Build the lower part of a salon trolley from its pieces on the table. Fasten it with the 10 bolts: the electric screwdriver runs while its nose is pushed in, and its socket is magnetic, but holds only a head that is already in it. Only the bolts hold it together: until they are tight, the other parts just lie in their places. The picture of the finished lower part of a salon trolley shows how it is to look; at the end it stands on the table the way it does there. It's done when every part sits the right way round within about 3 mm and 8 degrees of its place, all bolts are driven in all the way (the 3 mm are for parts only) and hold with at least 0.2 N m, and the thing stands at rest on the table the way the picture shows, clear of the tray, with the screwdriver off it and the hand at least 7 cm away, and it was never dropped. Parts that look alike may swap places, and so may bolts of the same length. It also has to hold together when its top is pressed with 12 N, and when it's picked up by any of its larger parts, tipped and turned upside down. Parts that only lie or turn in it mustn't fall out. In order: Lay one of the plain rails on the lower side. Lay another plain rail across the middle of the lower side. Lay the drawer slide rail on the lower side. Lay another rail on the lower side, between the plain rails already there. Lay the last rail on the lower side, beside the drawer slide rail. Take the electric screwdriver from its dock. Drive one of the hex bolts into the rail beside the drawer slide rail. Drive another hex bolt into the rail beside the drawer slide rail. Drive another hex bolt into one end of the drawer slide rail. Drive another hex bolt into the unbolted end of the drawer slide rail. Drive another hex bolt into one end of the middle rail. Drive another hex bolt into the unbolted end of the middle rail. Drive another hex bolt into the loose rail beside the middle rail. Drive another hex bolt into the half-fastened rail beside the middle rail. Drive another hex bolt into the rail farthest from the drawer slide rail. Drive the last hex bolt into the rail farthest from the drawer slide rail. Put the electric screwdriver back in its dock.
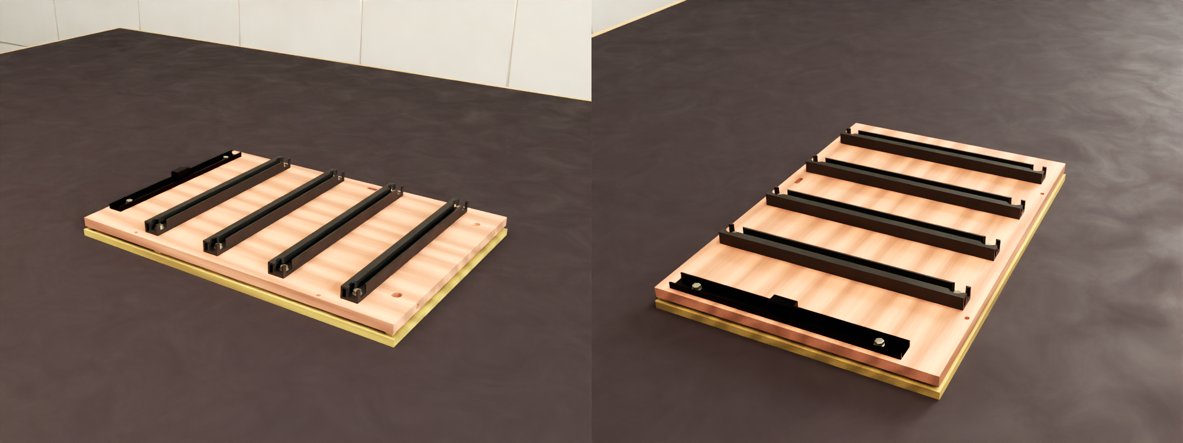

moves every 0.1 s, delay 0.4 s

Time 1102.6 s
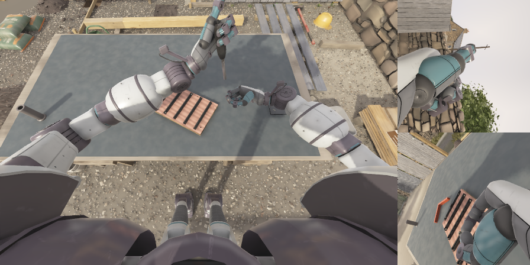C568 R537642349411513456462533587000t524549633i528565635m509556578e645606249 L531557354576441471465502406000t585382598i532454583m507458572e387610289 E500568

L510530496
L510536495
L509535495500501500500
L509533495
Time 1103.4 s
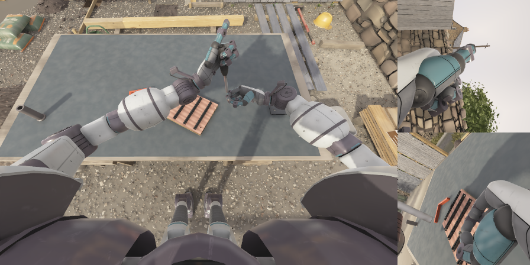C568 R537642349411513456462533587000t524549633i528565635m509556578e645606249 L537578351575441470464502407000t585382598i532454583m507458572e392616285 E500568

L501504500
hold
hold
hold
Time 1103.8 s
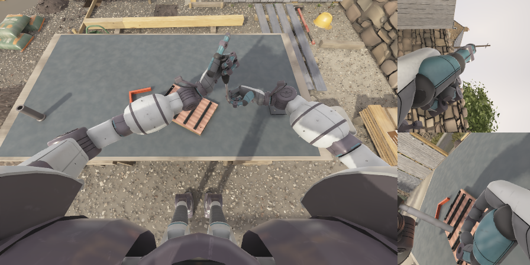C568 R537642349411513456462533587000t524549633i528565635m509556578e645606249 L538584350575441470464502407000t585382598i532454583m507458572e393618284 E500568

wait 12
Rt500504498
hold
hold
hold
hold
hold
hold
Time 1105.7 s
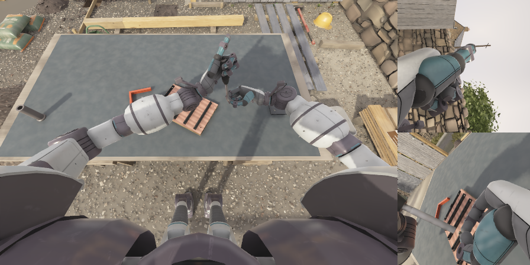C568 R537642349411513456462533587000t524549633i528565635m509556578e645606249 L539585350575441470464501407000t585382598i532454583m507458572e393618284 E500568

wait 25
L501501499
L502503499
L502504499
hold
L501501500
hold
L501501499
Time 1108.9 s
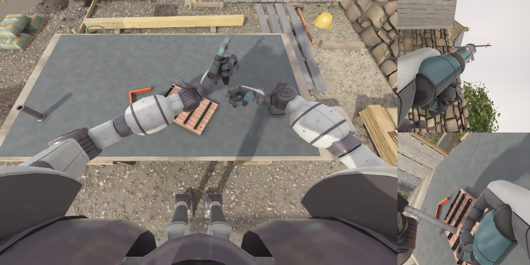C568 R537642349411513456462533587000t524549633i528565635m509556578e645606249 L539586350575441470464501407000t585382598i532454583m507458572e394619284 E500568

L501501499
hold
L500500500
hold
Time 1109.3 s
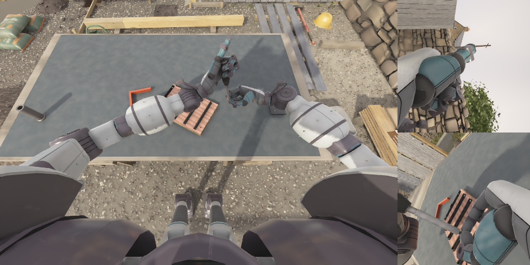C568 R537642349411513456462533587000t524549633i528565635m509556578e645606249 L539586350575441470464501407000t585382598i532454583m507458572e394619284 E500568

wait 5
L500498500
L500496500
L499495501
L498494501
L498493501
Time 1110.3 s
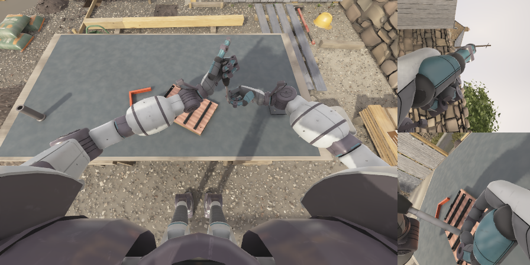C568 R537642349411513456462533587000t524549633i528565635m509556578e645606249 L539587350575441470464501407000t585382598i532454583m507458572e394619284 E500568

L499493500
L500495500
hold
hold
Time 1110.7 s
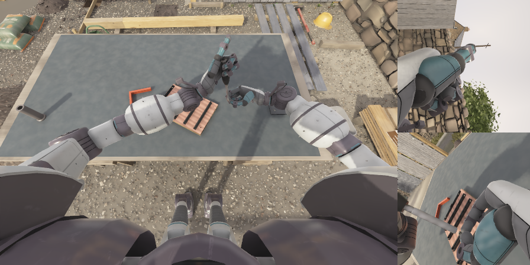C568 R537642349411513456462533587000t524549633i528565635m509556578e645606249 L539584350575441470464501407000t585382598i532454583m507458572e393618284 E500568

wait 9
Rt501504498
hold
hold
hold
hold
hold
Ri500498500
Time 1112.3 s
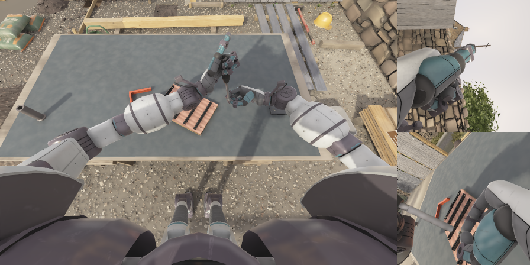C568 R537642349411513456462533587000t524549633i528565635m509556578e645606249 L539583350575441470464501407000t585382598i532454583m507458572e393618285 E500568

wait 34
L500500500500499500500
L501502500
L502504499499498501500
L502505499
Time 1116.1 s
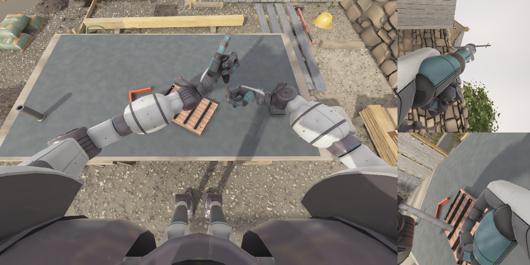C568 R537642349411513456462533587000t524549633i528565635m509556578e645606249 L539583350575441470464501407000t585382598i532454583m507458572e393618285 E500568

L502505499500498501500
L502503500
L502502500
hold
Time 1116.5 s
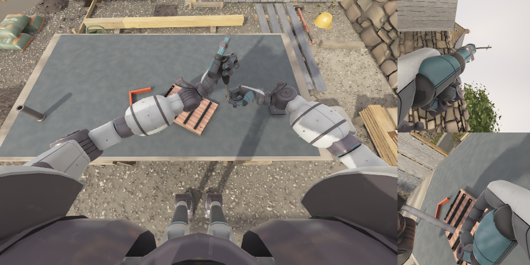C568 R537642349411513456462533587000t524549633i528565635m509556578e645606249 L539585350576441472466500406000t585382598i532454583m507458572e394620282 E500568

L500500499
L500500499
L500501500
L500501500
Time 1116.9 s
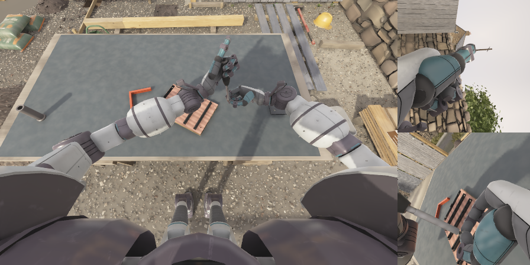C568 R537642349411513456462533587000t524549633i528565635m509556578e645606249 L540586350576441473467500406000t585382598i532454583m507458572e395621282 E500568

hold
L500500499
L501500499
hold
